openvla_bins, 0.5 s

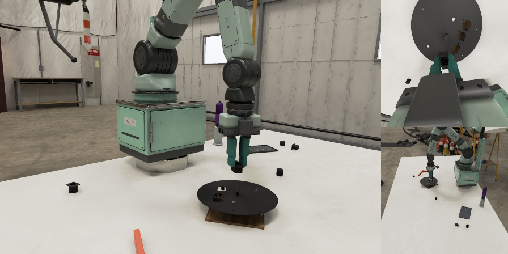R 121 88 717, -2 98 19, -97 2 -24, 21. Camera 1091, 2 -98 -19

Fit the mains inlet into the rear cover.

108 138 129 126 196 142 1
